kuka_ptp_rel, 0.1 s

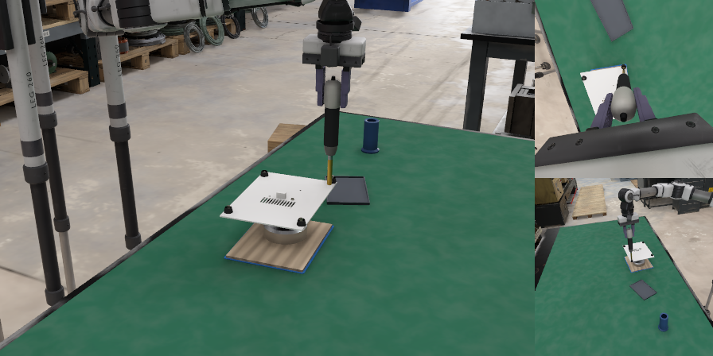R joints 43 100 -87 72 -81 96 -71, 848 -64 278, -1 1 -100, 98 18 -1, 34. Torso joints 668. Base. Camera 1331 -1240 670, -43 81 -40, 88 47 -1

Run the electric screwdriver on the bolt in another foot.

PTP_REL {A1 -0.05, A2 0.13, A3 0.09, A4 -0.08, A5 0.07, A6 0.12, A7 0.00}
GRIP(24.5)
